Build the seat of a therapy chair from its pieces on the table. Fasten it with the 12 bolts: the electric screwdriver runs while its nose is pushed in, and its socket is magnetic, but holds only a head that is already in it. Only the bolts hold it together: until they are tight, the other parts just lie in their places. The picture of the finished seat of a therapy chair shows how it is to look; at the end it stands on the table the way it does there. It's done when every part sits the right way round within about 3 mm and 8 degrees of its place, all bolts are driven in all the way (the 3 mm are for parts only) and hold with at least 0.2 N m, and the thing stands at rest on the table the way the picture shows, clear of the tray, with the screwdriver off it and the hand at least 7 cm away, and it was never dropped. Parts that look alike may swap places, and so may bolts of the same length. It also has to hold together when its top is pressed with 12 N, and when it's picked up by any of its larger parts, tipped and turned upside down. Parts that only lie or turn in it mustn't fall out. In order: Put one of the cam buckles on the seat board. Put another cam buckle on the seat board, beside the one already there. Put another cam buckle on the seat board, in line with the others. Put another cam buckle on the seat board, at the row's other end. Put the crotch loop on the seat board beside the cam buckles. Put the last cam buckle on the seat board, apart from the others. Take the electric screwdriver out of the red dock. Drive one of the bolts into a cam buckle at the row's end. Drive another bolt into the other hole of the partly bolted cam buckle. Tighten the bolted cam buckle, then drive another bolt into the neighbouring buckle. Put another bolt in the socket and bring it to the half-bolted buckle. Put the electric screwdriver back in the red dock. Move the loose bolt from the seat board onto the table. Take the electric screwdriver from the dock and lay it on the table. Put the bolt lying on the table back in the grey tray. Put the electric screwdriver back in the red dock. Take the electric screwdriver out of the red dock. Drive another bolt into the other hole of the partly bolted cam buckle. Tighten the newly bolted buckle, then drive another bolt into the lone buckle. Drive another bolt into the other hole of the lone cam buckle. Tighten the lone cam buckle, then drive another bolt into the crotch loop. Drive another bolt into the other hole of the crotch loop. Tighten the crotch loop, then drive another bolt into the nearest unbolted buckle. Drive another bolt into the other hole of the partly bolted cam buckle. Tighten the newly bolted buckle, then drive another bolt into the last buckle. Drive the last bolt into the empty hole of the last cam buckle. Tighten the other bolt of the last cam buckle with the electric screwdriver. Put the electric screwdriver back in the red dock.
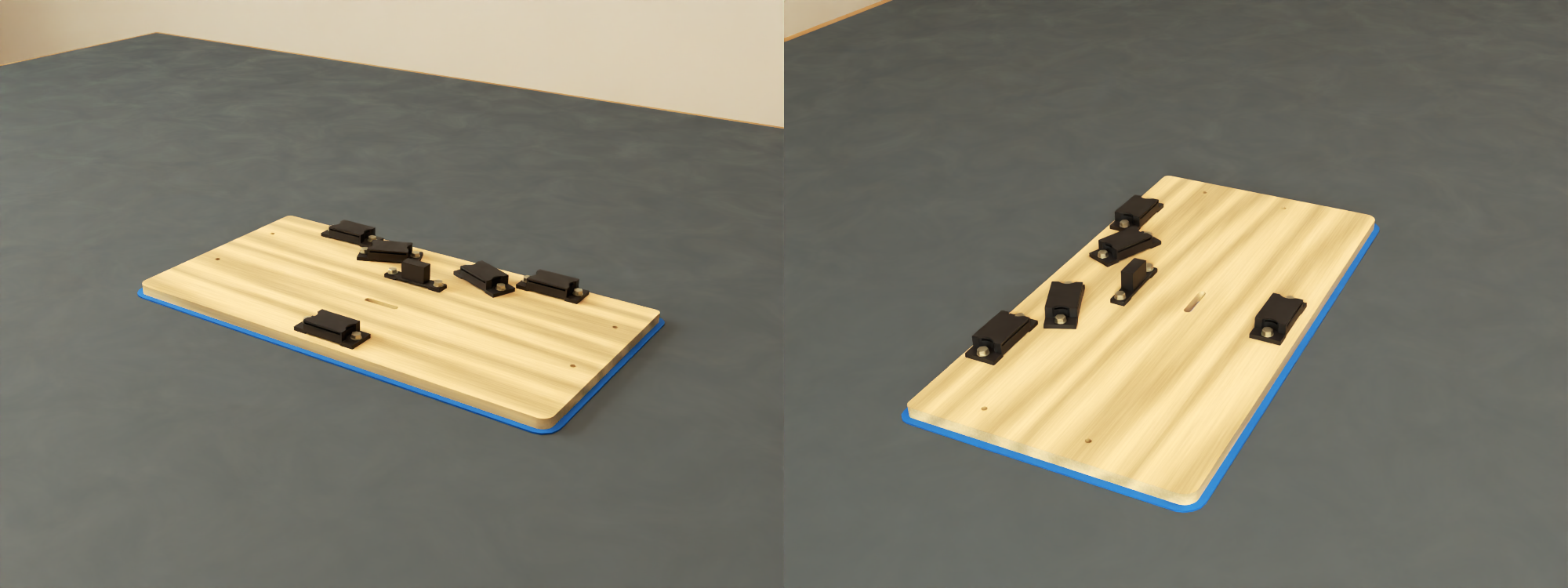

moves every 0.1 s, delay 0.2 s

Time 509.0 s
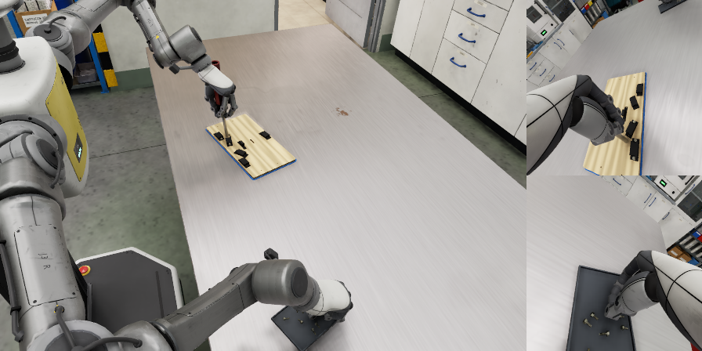C542 R533698355499600504597500525000t519545622i520557623m507548570r489546562e443620293 L466669508496600500408496538000t517459633i524452631m508434635r488453560e388595581

Rt498504498 L499494501t500461480
Rt498504498 L499494501t500461480
Rt498505499 Lt500461480
Rt498505499 Lt500461480
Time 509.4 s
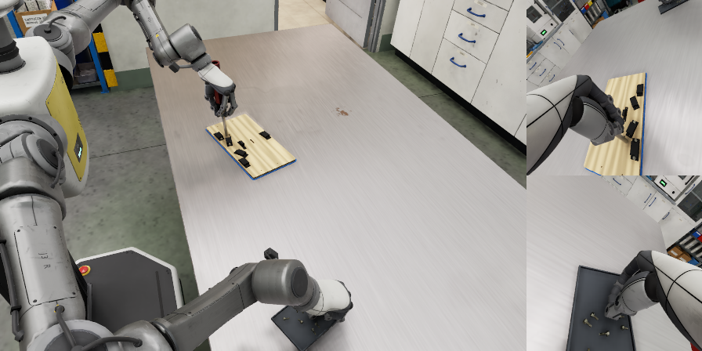C542 R533698355499600504597500525000t519545622i520557623m507548570r489546562e443620293 L466668508495600500408496538000t517459633i524452631m508434635r488453560e387594581

Rt498505498 Lt500461480
Rt498504498 Lt500461480
Rt498504498 Lt500461480
Rt498504498 Lt500461480
Rt498505499 Lt500461480
Rt498505499 Lt500461480
Rt498505498 L499496500t500461480
Rt498504498 L499485500t500461480
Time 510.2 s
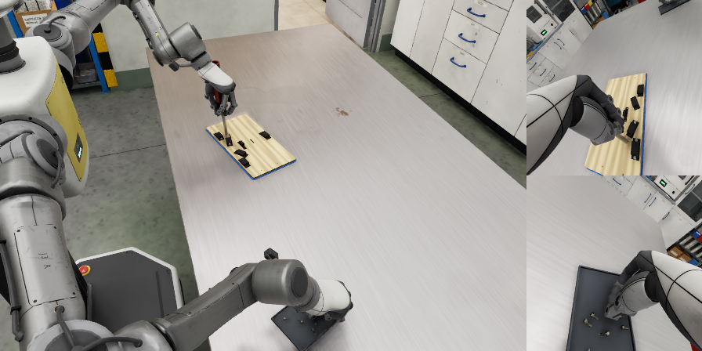C542 R533698355499600504597500525000t519545622i520557623m507548570r489546562e443620293 L466668508495600500408496538000t517459634i524452631m508434635r488453560e387594581

Rt498504498 L499476500t500461480
Rt498504498 L501482502t500461480
Rt498505499 L502493503t500461480m496529482
Rt498504499 L502498503t500461480
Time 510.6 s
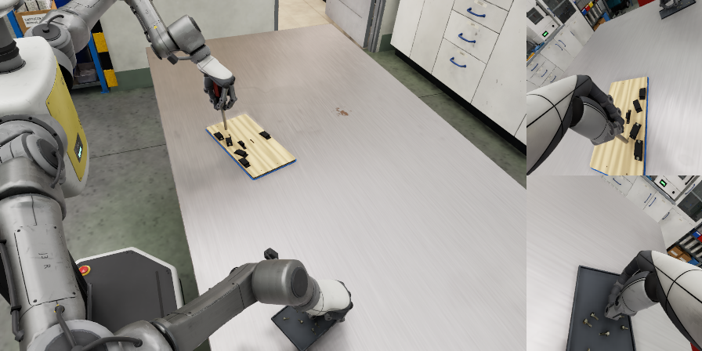C542 R533698355499600504597500525000t519545622i520557623m507548570r489546562e443620293 L466661508495600500408496538000t517459634i524452631m508434635r488453560e386590581

Rt498505499 Lt500461480
Rt498504498 Lt500461480
Rt498504498 Lt500461480
Rt498504498 Lt500461480
Rt498504499 Lt500461480
Rt498505499 Lt500461480
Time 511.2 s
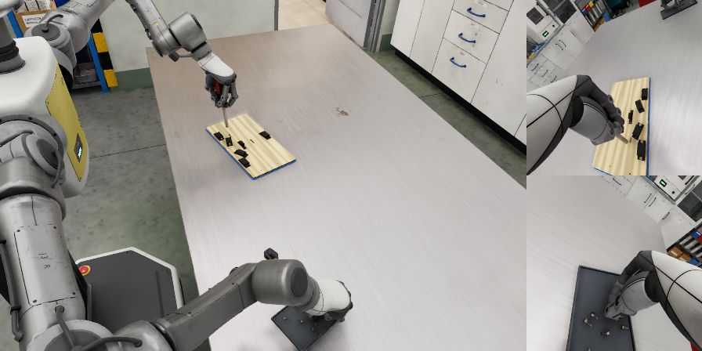C542 R533698355499600504597500525000t519545622i520557623m507548570r489546562e443620293 L467661509495600500408496538000t517459634i524452631m508434635r488453560e386590581

Rt498505498 Lt500461480
Rt498504498 Lt500461480
Rt498504498 Lt500461480
Rt498504498 Lt500461480
Rt498505499 Lt500461480
Rt498505499 Lt500461480
Rt498505498 Lt500461480
Rt498504498 Lt500461480
Rt498504498 Lt500461480
Rt498504498 Lt500461480
Rt498505499 Lt500461480
Rt498505499 Lt499461480
Rt498505498 Lt499461480
Rt498504498 Lt499461480
Rt498504498 Lt499461480
Rt498504498 Lt499461480
Rt498505499 Lt499461480
Rt498505499 Lt499461480
Rt498505498 Lt499461480
Rt498504498 Lt499461480
Rt498504498 Lt499461480
Rt498504498 Lt499461480
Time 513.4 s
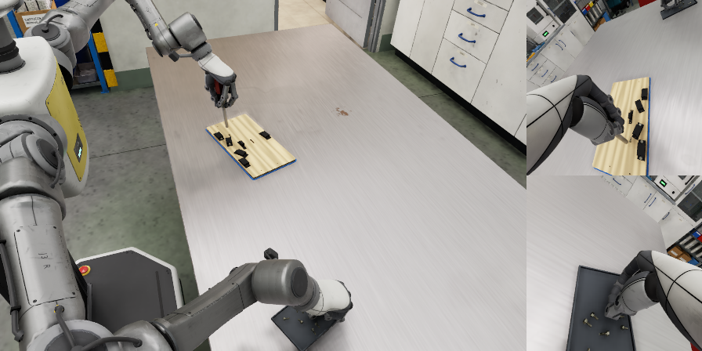C542 R533698355499600504597500525000t519545622i520557623m507548570r489546562e443620293 L467661509495600500408496538000t517459634i524452631m508434635r488453560e386590581

Rt498505499 Lt499461480
Rt498505499 Lt499461480
Rt498505498 Lt499461480
Rt498504498 Lt499461480
Rt498504498 Lt499461480
Rt498504498 Lt499461480
Rt498505499 Lt499461480
Rt498505499 Lt499461480
Rt498505498 Lt499461480
Rt498504498 Lt499461480
Rt498504498 Lt499461480
Rt498504498 Lt499461480
Rt498505499 Lt499461480
Rt498505499 Lt499461480
Rt498505498 Lt499461480
Rt498504498 Lt499461480
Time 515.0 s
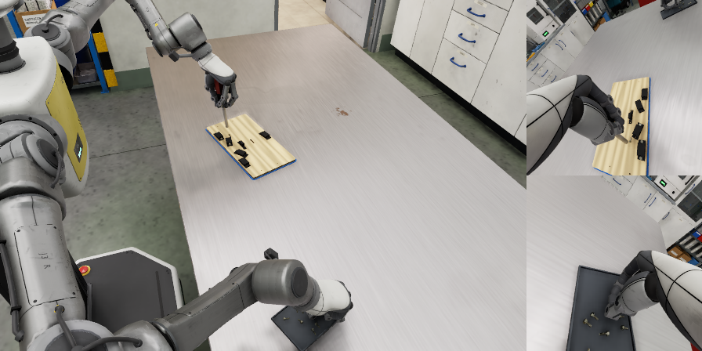C542 R533698355499600504597500525000t519545622i520557623m507548570r489546562e443620293 L467661509495600500408496538000t517459634i524452631m508434635r488453560e386590581

Rt498504498 Lt499461480
Rt498504498 Lt499461480
Rt498505499 Lt499461480
Rt498505499 Lt499461480
Rt498505498 Lt499461480
Rt498504498 Lt499461480
Rt498504498 Lt499461480
Rt498504498 Lt499461480
Rt498505499 Lt499461480
Rt498505499 Lt499461480
Rt498505498 Lt499461480
Rt498504498 Lt499461480
Rt498504498 Lt499461480
Rt498504498 Lt499461480
Rt498505499 Lt499461480
Rt498505499 Lt499461480
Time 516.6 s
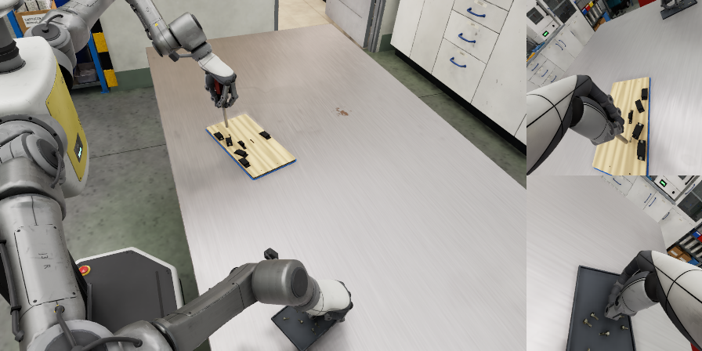C542 R533698355499600504597500525000t519545622i520557623m507548570r489546562e443620293 L467661509495600500408496538000t517459634i524452631m508434635r488453560e386590581

Rt498505498 Lt499461480
Rt498504498 Lt499461480
Rt498504498 Lt499461480
Rt498504498 Lt499461480
Rt498505499 Lt499461480
Rt498505499 Lt499461480
Rt498505498 Lt499461480
Rt498504498 Lt499461480
Rt498504498 Lt499461480
Rt498504498 Lt499461480
Rt498505499 Lt499461480
Rt498505499 Lt499461480
Rt498505498 Lt499461480
Rt498504498 Lt499461480m496528483
Rt498504498 Lt499461480
Rt498504498 Lt499461480
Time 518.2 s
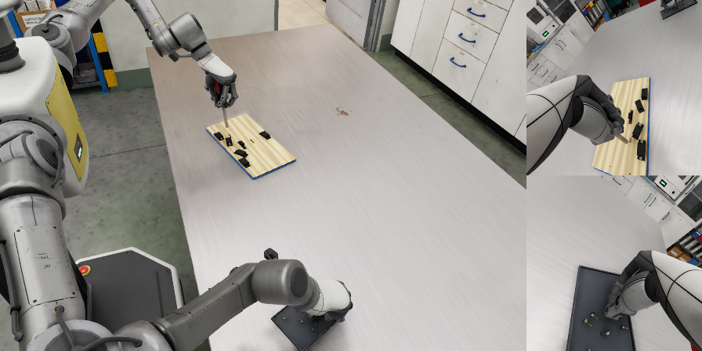C542 R533698355499600504597500525000t519545622i520557623m507548570r489546562e443620293 L467661509495600500408496538000t517459634i524452631m508434635r488453560e386590581

Rt498505499 Lt499461480
Rt498505499 Lt499461479
Rt498505498 Lt499461479
Rt498504498 Lt499461479
Rt498504498 Lt499461479
Rt498504498 Lt499461479
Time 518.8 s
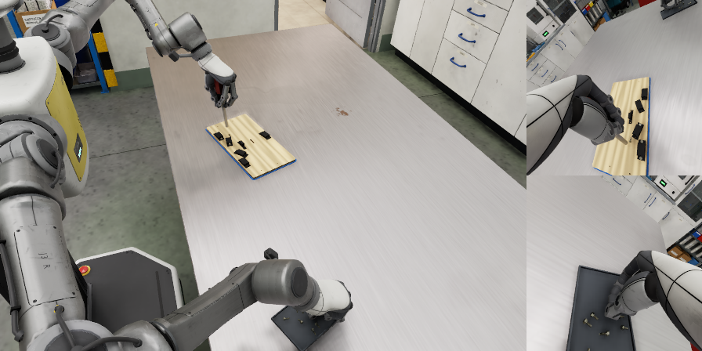C542 R533698355499600504597500525000t519545622i520557623m507548570r489546562e443620293 L467661509495600500408496538000t517459633i524452632m509436635r488453560e386590581

Rt498505499 Lt499461479
Rt498505499 Lt499461479
Rt498505498 Lt499461479
Rt498504498 Lt499461479
Rt498504498 Lt499461479
Rt498504498 Lt499461479
Rt498505499 Lt499461479
Rt498505499 Lt499461479
Rt498505498 Lt499461479
Rt498504498 Lt499461479
Rt498504498 Lt499461479
Rt498504498 Lt499461479
Rt498505499 Lt499461479
Rt498505499 Lt499461479
Rt498505498 Lt499461479
Rt498504498 Lt499461479
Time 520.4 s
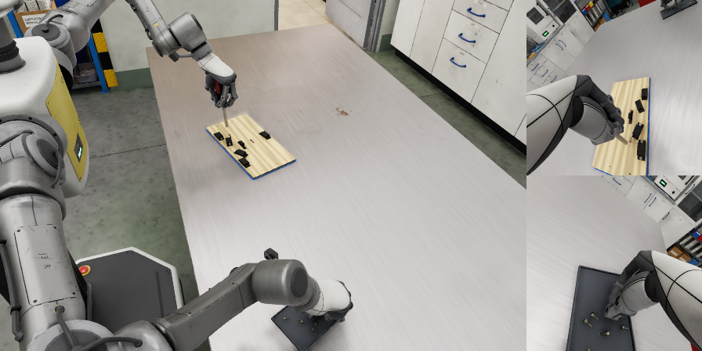C542 R533698355499600504597500525000t519545622i520557623m507548570r489546562e443620293 L467661509495600500408496538000t517459633i524452632m509436635r488453560e386590581

Rt498504498 Lt499461479
Rt498504498 Lt499461479
Rt498505499 Lt499461479
Rt498505499 Lt499461479
Rt498505498 Lt499461479
Rt498504498 Lt499461479
Rt498504498 Lt499461479
Rt498504498 Lt499461479
Rt498505499 Lt499461479
Rt498505499 Lt499461479
Rt498505498 Lt499461479
Rt498504498 Lt499461479
Rt498504498 Lt499461479
Rt498504498 Lt499461479
Rt498505499 Lt499461479
Rt498505499 Lt499461479
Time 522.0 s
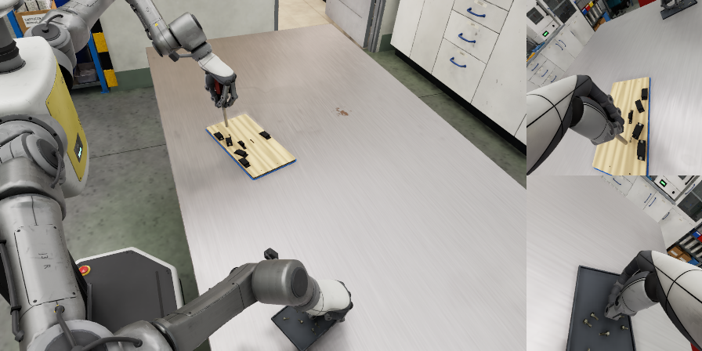C542 R533698355499600504597500525000t519545622i520557623m507548570r489546562e443620293 L467661509495600500408496538000t517459633i524452632m509436635r488453560e386590581

Rt498505498 Lt499461479
Rt498504498 Lt499461479
Rt498504498 Lt499461479
Rt498504498 Lt499461479
Rt498505499 Lt499461479
Rt498505499 Lt499461479
Rt498505498 Lt499461479
Rt498504498 Lt499461479
Rt498504498 Lt499461479
Rt498504498 Lt499461479
Rt498505499 Lt499461479
Rt498505499 Lt499461479
Rt498505498 Lt499461479
Rt498504498 Lt499461479
Rt498504498 Lt499461479
Rt498504498 Lt499461479
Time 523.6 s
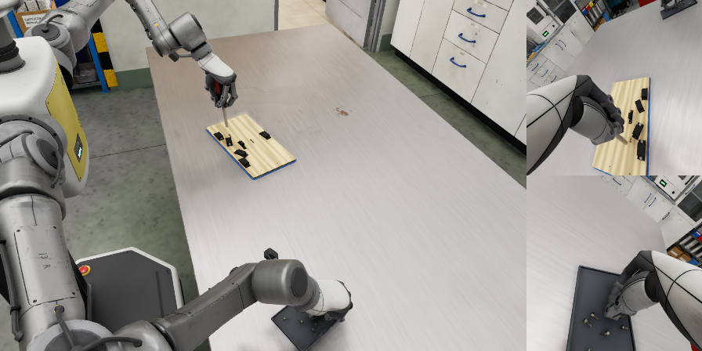C542 R533698355499600504597500525000t519545622i520557623m507548570r489546562e443620293 L467661509495600500408496538000t517459633i524452632m509436635r488453560e386590581

Rt498505499 Lt499461479
Rt498505499 Lt499461479
Rt498505498 Lt499461479
Rt498504498 Lt499461479
Rt498504498 Lt499461479
Rt498504498 Lt499461479
Rt498505499 Lt499461479
Rt498505499 Lt499461479
Rt498505498 Lt499461479
Rt498504498 Lt499461479
Rt498504498 Lt499461479
Rt498504498 Lt500461479
Rt498505499 Lt500461479
Rt498505499 Lt500461479m496526484
Rt498505498 Lt500461479
Rt498504498 Lt500461479
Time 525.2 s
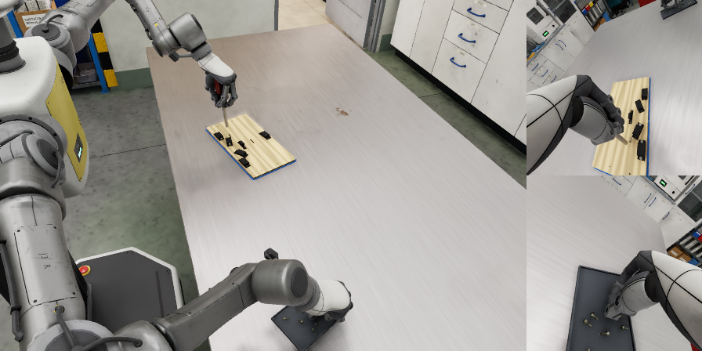C542 R533698355499600504597500525000t519545622i520557623m507548570r489546562e443620293 L467661509495600500408496538000t517459633i524452632m509436635r488453560e386590581

Rt498504498 Lt499461479m497527483
Rt498504498 Lt499461479
Rt498505499 Lt499461479
Rt498505499 Lt499461479i496513493
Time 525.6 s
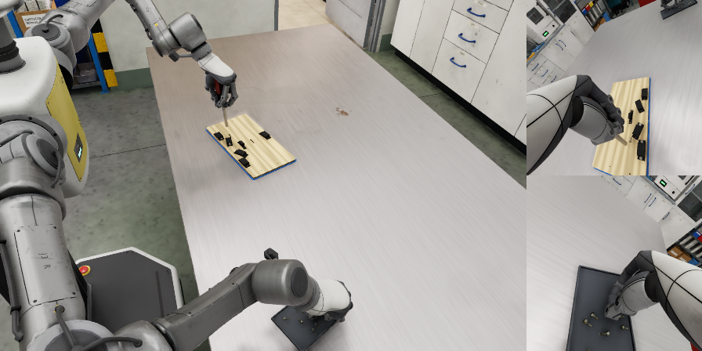C542 R533698355499600504597500525000t519545622i520557623m507548570r489546562e443620293 L467661509495600500408496538000t517459633i524451632m507436635r488453560e386590581

Rt498505498 Lt499461479
Rt498504498 Lt499461479
Rt498504498 Lt499461479
Rt498504498 Lt499461479
Rt498505499 Lt499461479
Rt498505499 Lt499461479
Rt498505498 Lt499461479
Rt498504498 Lt498461479
Rt498504498 Lt498461479
Rt498504498 L499497500t498461479
